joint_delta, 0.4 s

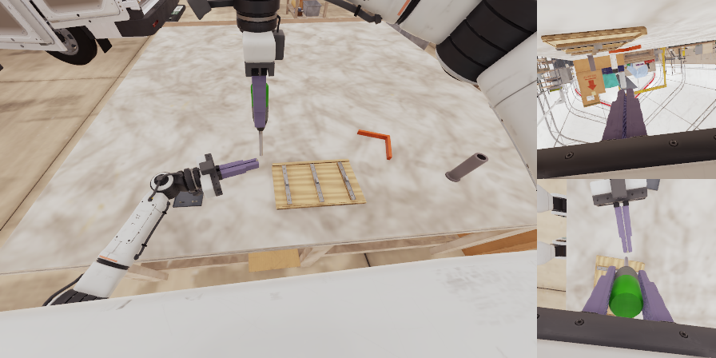R joints 102 11 -85 71 -80 100 -27, 506 -24 292, -1 2 -100, 100 -1 -1, 37. L joints 17 21 -25 84 -70 53 -85, 504 -1 117, 27 -96 -7, 96 27 0, 2. Torso joints 359. Base. Camera 142 -7 556, 56 -6 -82, -11 -99 0

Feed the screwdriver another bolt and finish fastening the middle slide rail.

R502500501503499499502490 L502496494504495493508498 B500500500
